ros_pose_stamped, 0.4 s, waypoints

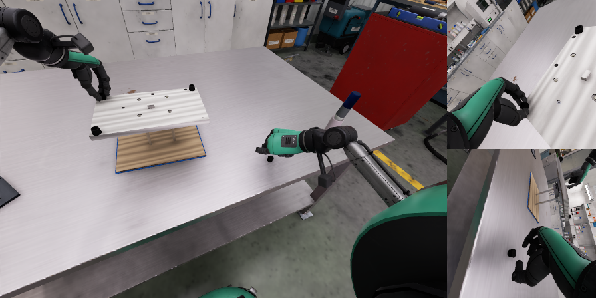R 446 -375 30, 44 -25 -87, 50 87 0, 18, tips 17 24 106, 17 70 107, 6 44 74, -10 40 66, -22 39 60. L 714 68 173, 0 0 -100, -87 50 0, 11, tips 15 -35 124, 24 -61 125, 7 -62 125, -10 -43 55, -21 -42 51. Base. Head -24 39. Camera 151 -35 492, 59 -32 -74, -40 -91 7
right_pose: {position: {x: 0.4458, y: -0.3753, z: 0.0299}, orientation: {x: 0.251, y: 0.933, z: -0.065, w: 0.251}}
right_gripper: {position: 0.0184}
right_thumb: {thumb_x: 0.0171, thumb_y: 0.0236, thumb_z: 0.1065}
right_index: {index_x: 0.0174, index_y: 0.0703, index_z: 0.1073}
right_middle: {middle_x: 0.0061, middle_y: 0.0438, middle_z: 0.0742}
right_ring: {ring_x: -0.0095, ring_y: 0.0399, ring_z: 0.0662}
right_little: {little_x: -0.0215, little_y: 0.0394, little_z: 0.0600}
left_pose: {position: {x: 0.7136, y: 0.0680, z: 0.1732}, orientation: {x: 0.501, y: -0.865, z: 0.001, w: 0.001}}
left_gripper: {position: 0.0110}
left_thumb: {thumb_x: 0.0154, thumb_y: -0.0353, thumb_z: 0.1239}
left_index: {index_x: 0.0235, index_y: -0.0611, index_z: 0.1255}
left_middle: {middle_x: 0.0067, middle_y: -0.0616, middle_z: 0.1252}
left_ring: {ring_x: -0.0099, ring_y: -0.0429, ring_z: 0.0555}
left_little: {little_x: -0.0214, little_y: -0.0416, little_z: 0.0508}
base: {forward: 0.0000, left: 0.0000, turn_left: 0.000}
head: {pan: -0.423, tilt: 0.681}

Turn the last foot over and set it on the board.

right_pose: {position: {x: 0.4459, y: -0.3753, z: 0.0299}, orientation: {x: 0.250, y: 0.933, z: -0.065, w: 0.251}}
right_gripper: {position: 0.0182}
right_thumb: {thumb_x: 0.0172, thumb_y: 0.0235, thumb_z: 0.1065}
right_index: {index_x: 0.0174, index_y: 0.0704, index_z: 0.1073}
right_middle: {middle_x: 0.0061, middle_y: 0.0438, middle_z: 0.0743}
right_little: {little_x: -0.0214, little_y: 0.0394, little_z: 0.0601}
left_pose: {position: {x: 0.7141, y: 0.0677, z: 0.1735}, orientation: {x: 0.501, y: -0.866, z: 0.002, w: 0.001}}
left_gripper: {position: 0.0341}
left_thumb: {thumb_x: 0.0154, thumb_y: -0.0212, thumb_z: 0.1239}
left_index: {index_x: 0.0236, index_y: -0.0741, index_z: 0.1255}
left_middle: {middle_x: 0.0067, middle_y: -0.0742, middle_z: 0.1253}
left_ring: {ring_x: -0.0099, ring_y: -0.0419, ring_z: 0.0604}
left_little: {little_x: -0.0212, little_y: -0.0396, little_z: 0.0548}
